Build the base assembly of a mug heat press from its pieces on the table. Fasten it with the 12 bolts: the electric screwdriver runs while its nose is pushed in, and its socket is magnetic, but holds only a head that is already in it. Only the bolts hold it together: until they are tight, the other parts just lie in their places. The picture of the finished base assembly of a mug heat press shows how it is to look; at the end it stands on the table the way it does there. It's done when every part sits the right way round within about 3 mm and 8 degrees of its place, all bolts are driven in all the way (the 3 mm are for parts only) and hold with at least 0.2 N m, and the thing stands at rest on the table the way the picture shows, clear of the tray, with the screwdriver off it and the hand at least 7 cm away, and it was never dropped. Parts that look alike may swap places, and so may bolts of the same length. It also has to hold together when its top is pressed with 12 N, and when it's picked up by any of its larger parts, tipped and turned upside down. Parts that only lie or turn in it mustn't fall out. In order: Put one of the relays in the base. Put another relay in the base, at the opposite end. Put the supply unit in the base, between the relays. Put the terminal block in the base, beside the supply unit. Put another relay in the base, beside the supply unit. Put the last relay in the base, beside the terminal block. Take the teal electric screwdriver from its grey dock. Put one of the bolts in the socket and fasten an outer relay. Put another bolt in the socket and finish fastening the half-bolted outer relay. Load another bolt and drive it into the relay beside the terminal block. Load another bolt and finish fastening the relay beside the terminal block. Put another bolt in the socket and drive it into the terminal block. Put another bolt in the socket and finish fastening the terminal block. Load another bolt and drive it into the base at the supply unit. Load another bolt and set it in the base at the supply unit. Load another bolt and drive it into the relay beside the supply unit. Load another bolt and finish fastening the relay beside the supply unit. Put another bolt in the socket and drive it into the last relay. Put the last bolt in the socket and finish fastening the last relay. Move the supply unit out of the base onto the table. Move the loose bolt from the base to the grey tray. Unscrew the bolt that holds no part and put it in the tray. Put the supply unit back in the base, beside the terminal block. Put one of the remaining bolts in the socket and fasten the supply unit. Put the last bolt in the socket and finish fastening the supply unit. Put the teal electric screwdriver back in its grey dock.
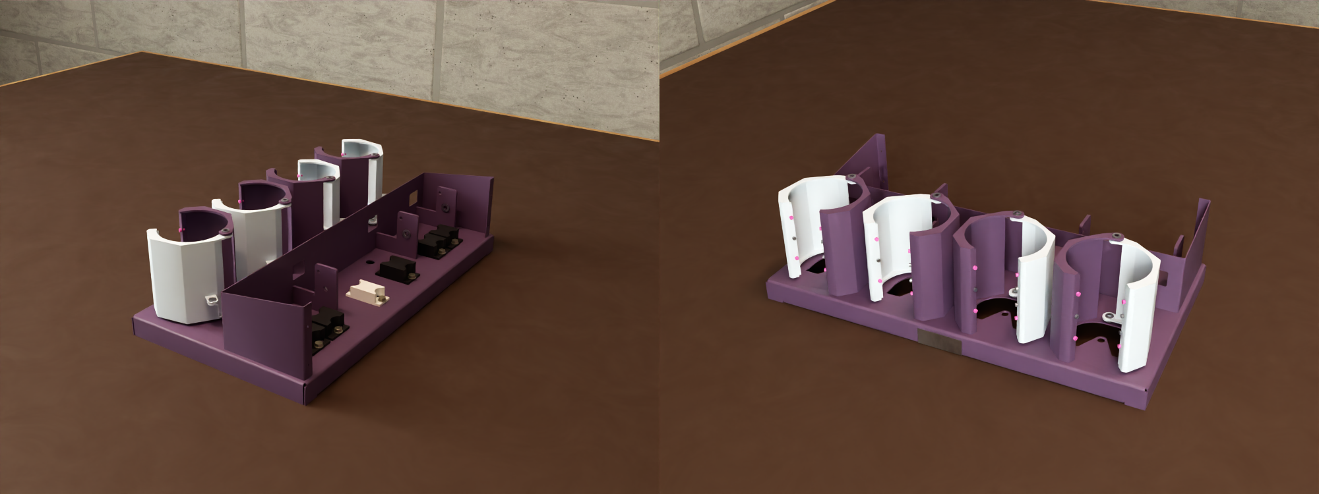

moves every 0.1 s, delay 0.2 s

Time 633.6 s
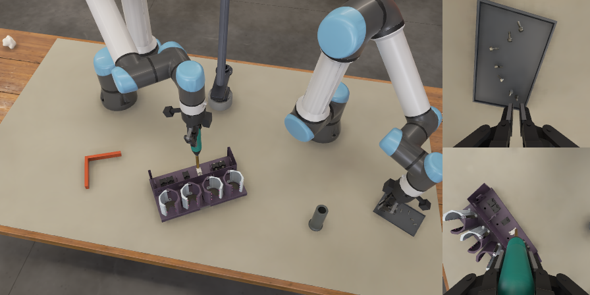C554 R480764449500600501527499596036 L639806410482598508457500410010

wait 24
L500501500500498500500
R500500500 L499503499500491500500
R500501500 L499505499500487500500
R500502500 L500506500
R500503500 L500505501500498500500
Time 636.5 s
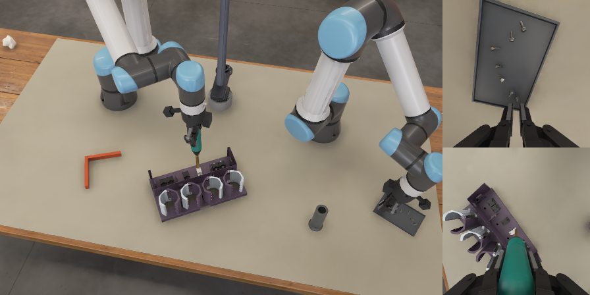C554 R480764449500600501527499596036 L639807410481598507462500407010

R500504500 L500503501
R500505500 L500502500
hold
L501501500
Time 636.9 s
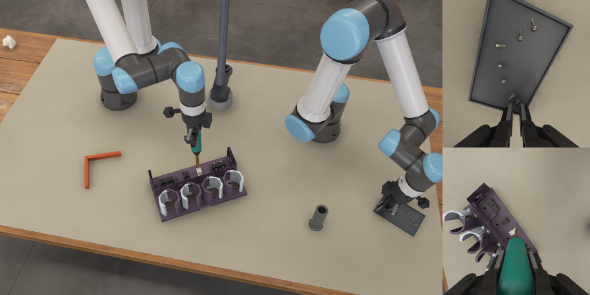C554 R481765449500600501527499596036 L639809410481598506469500405010

R500503501
R500503502
R499503502
hold
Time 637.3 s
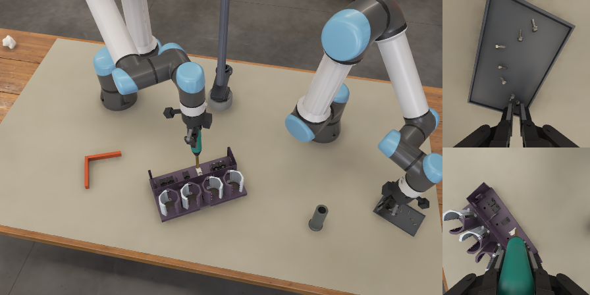C554 R481765449500600501527499596036 L639809410481598506469500405010

R499503500
R499503499
R500504499
hold
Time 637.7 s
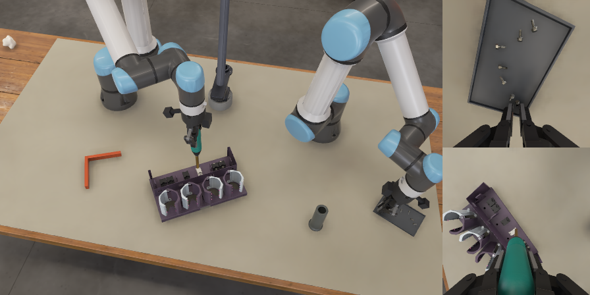C554 R480765449501600501527499596036 L639809410481598506469500405010

R501503501
R500503502
hold
R499504501
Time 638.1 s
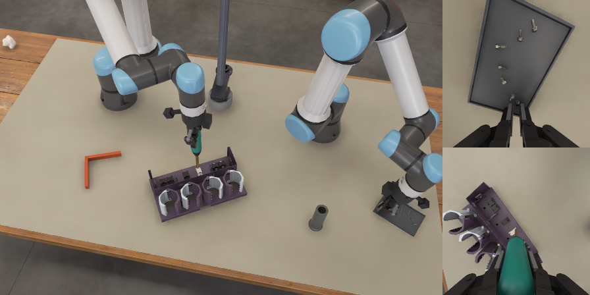C554 R481765449500600501527499596036 L639809410481598506469500405010

hold
hold
R500503500
hold
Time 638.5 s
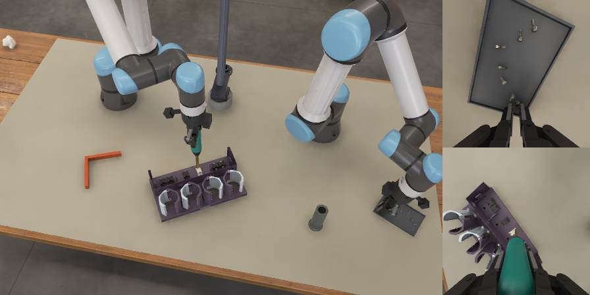C554 R480765449500600501527499596036 L639809410481598506469500405010

hold
hold
hold
R500504501
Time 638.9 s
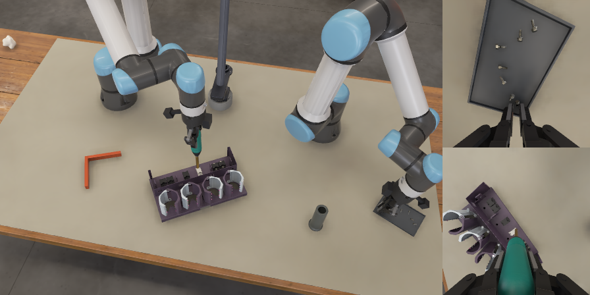C554 R481765449500600501527499596036 L639809410481598506469500405010

hold
hold
R499503500
hold
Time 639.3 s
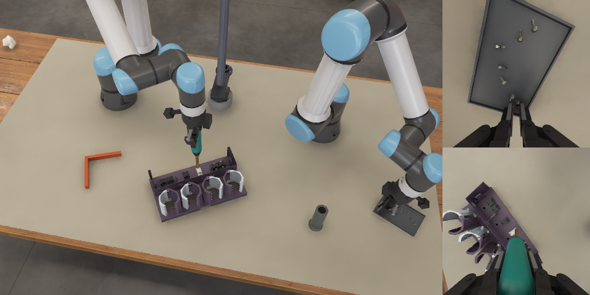C554 R481766449500600501527499596036 L639809410481598506469500405010

hold
R500504500
hold
hold
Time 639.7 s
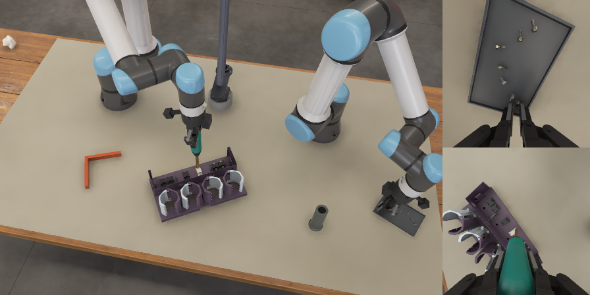C554 R480766449501600501527499596036 L639809410481598506469500405010

hold
hold
hold
hold
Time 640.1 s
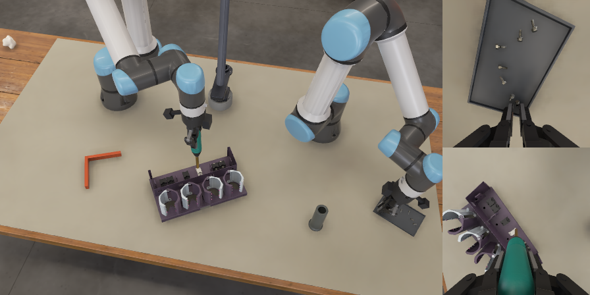C554 R481766449500600501526499597036 L639809410481598506469500405010

hold
hold
hold
hold
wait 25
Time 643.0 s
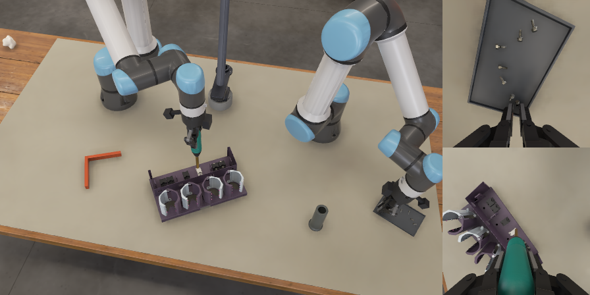C554 R480766449500600501527499596036 L639809410481598506469500405010

hold
hold
hold
L500500500500500500490
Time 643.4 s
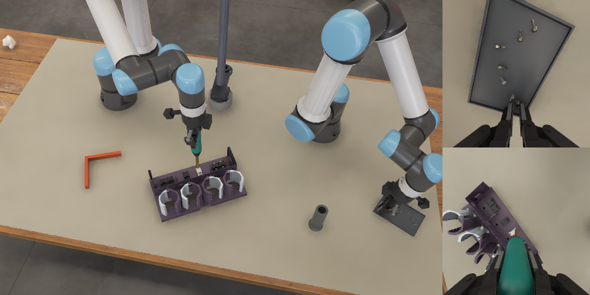C554 R480766449500600501527499596036 L639809410481598506469500405010

R499499501
R499493501
R499482500
R500469500
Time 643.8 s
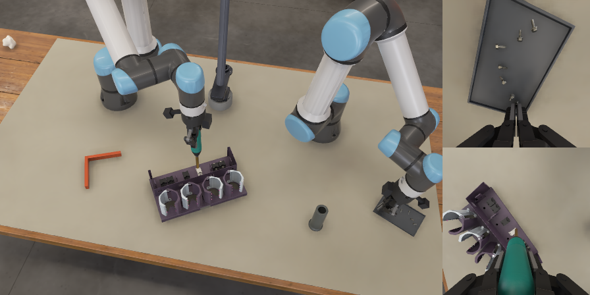C554 R480765449501600501527499596036 L639809410481598506469500405002

R502456499
R506449499
R519453496
R535465492
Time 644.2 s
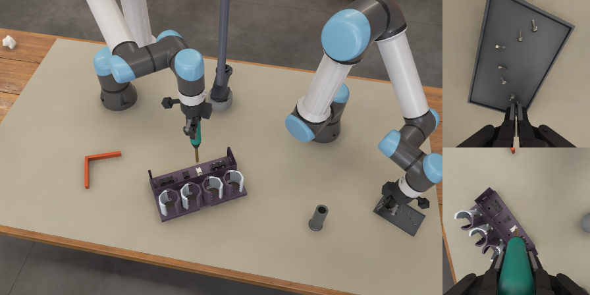C554 R481751449500600501527499596036 L639809410481598506469500405002

R546476490
R551481489
R552483489
R551484489 L500500500500500501506
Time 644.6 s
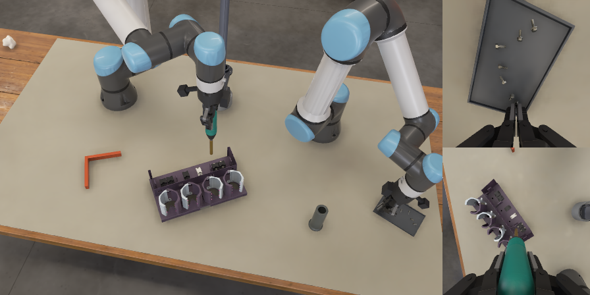C554 R496737445499600501527499596036 L639809410481598506469500405002

R552484489
R552484489 L500501500
R551483490 L500502500
R550484490
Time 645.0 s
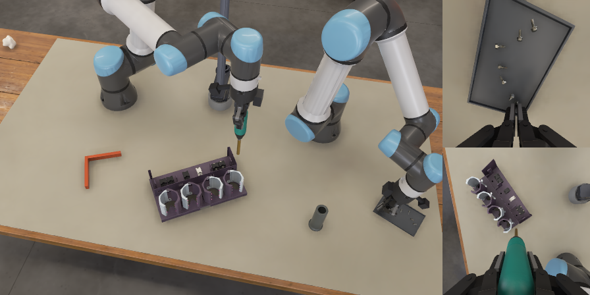C554 R519730440499600501527499596036 L639809410480598506469500405002

R543493491 L500502500
R534504492
R521511495
R508513498
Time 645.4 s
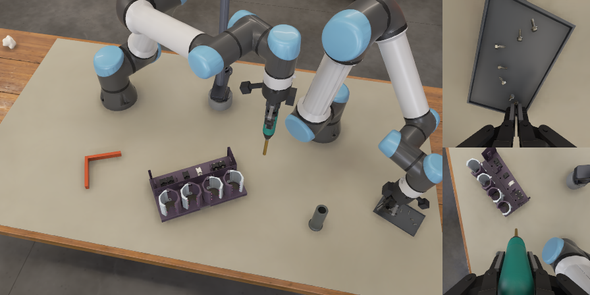C554 R539726436499600501527499596036 L639809410480598506469500405003

R501508500
hold
hold
hold
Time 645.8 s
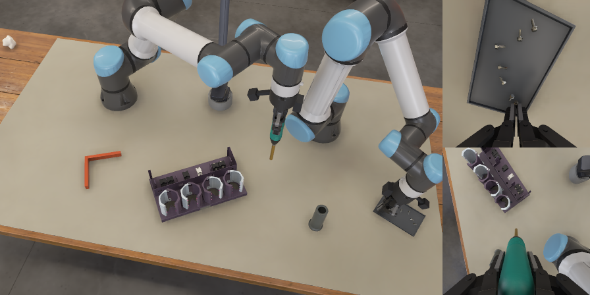C554 R543730435500600501527499596036 L639809410480598506469500405002

hold
R500499500
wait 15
L500496501500500500490
L499485500
L494475501502494501500
L485471503505485505500
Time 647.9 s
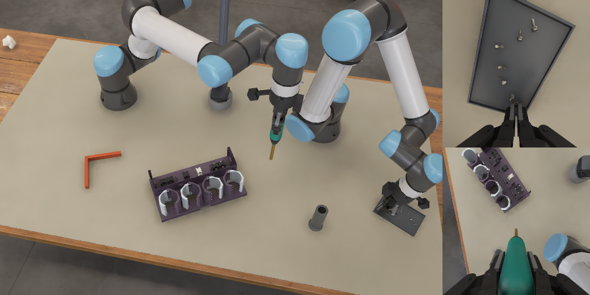C554 R543730435500600501527499596036 L639809410480598506469500405002

L476476506509475509500
L467484509514466512500
L461491511518462514500
L459492510521462514500
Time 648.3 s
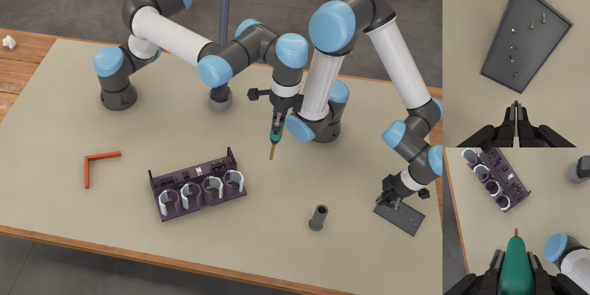C554 R543730435500600501527499596036 L633798411473596507490505401002

L460492510523463514500
L459492511525463513500
L459492511528465513500
L460491511530467513500
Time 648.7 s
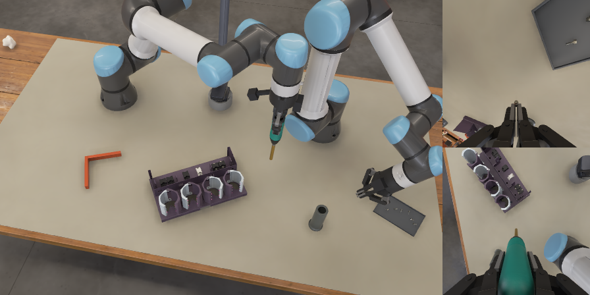C554 R543730435500600501527499596036 L616794416450586512540536416002

L460492511532470512500
L460492510534471512500
L461492510536473512500
L461492511537475511500
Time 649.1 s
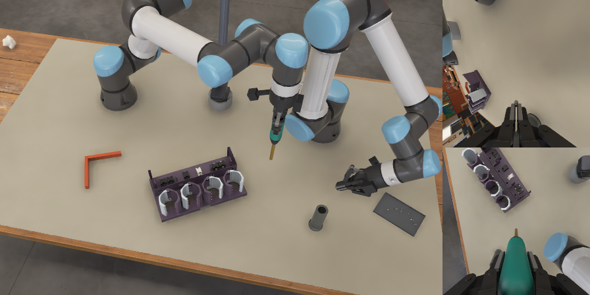C554 R543730435500600501527499596036 L598791421430569516562571467002

L460492511539478511500
L460491511540480511500
L460490511542482511500
L461491511542485510500
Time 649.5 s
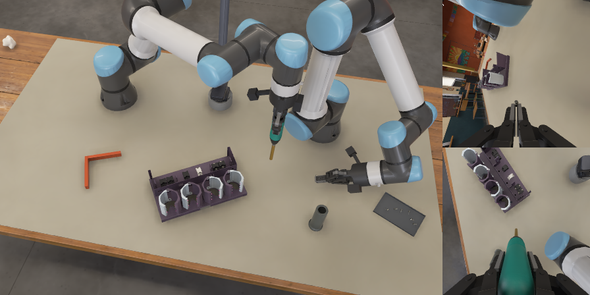C554 R543730435500600501527499596036 L581787426414547519551580532002

L462492510542488510500
L463492510542491510500
L466493509538494509500
L473494507531496507500
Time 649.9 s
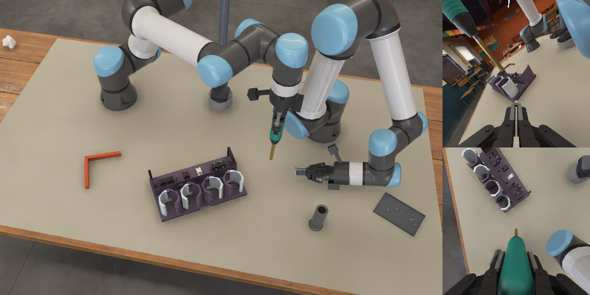C554 R543730435500600501527499596036 L564784431405522520528548583002

L480496505523498505500
L485498504514499503500
L488499503507499502500
L489499502503499501500
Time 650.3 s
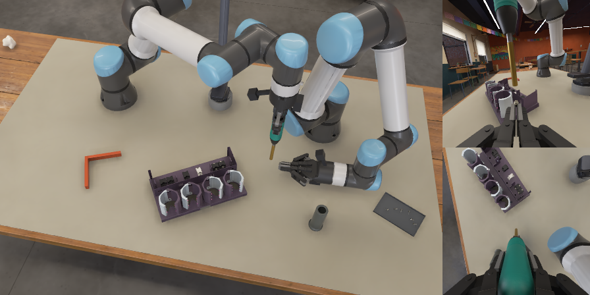C554 R543730435500600501527499596036 L552781434402503520520507598002

L490500502
L491500502
L494500501
L497500500
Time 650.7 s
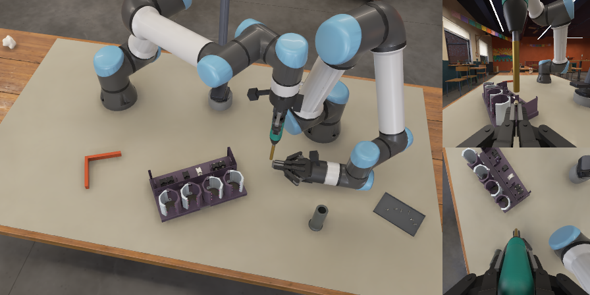C554 R543730435500600501527499596036 L547781435402500519519501598002

hold
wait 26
R500500500
R500503500
R499505499
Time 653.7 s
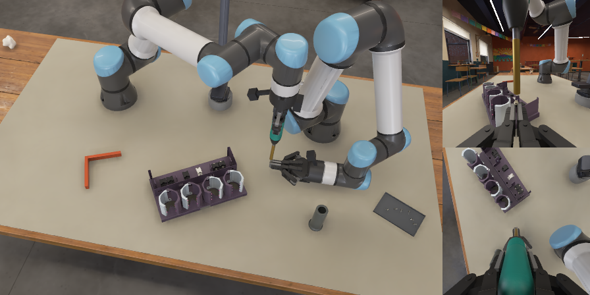C554 R543730435500600501527499596036 L545781435402500519519501598002

R500504499
R500503500
R500502500
R500501500
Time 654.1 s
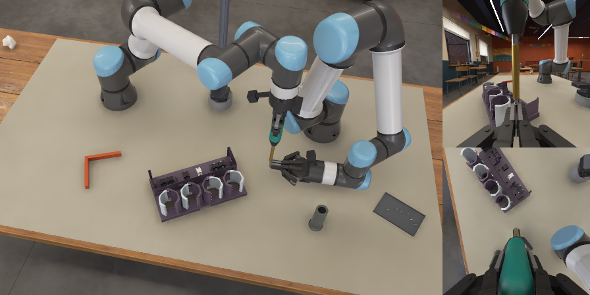C554 R542732435500600501527499596036 L545781435402500519519501598002

L500499500
R501500500
R502501500
R502501500
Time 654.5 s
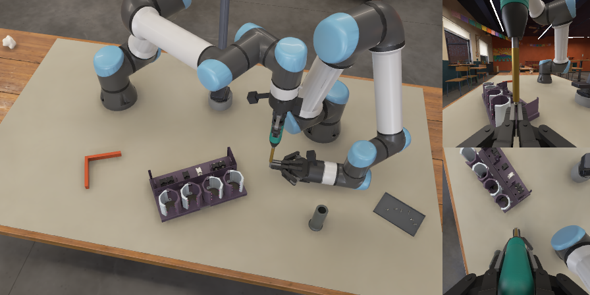C554 R543733435500600501527499596036 L545781435402500519519501598002

hold
R501500500
hold
R500500500
